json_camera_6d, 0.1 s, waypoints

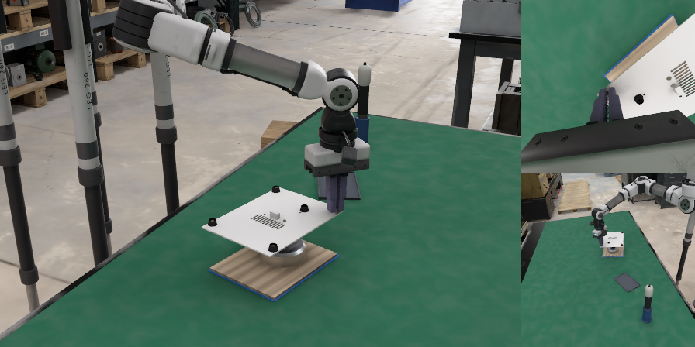R 141 58 1249, 1 92 40, -94 15 -31, 5. Base. Camera 670, -1 -92 -40
{"arm": {"position": [0.141, 0.058, 1.249], "rotation": [0.347, 0.373, -0.861, -0.938, 0.150, -0.313], "gripper": 0.005}, "base": [0.000, 0.000, 0.000]}

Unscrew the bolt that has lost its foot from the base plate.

{"arm": {"position": [0.141, 0.058, 1.249], "rotation": [0.342, 0.374, -0.862, -0.939, 0.150, -0.308], "gripper": 0.000}, "base": [0.000, 0.000, -0.001]}
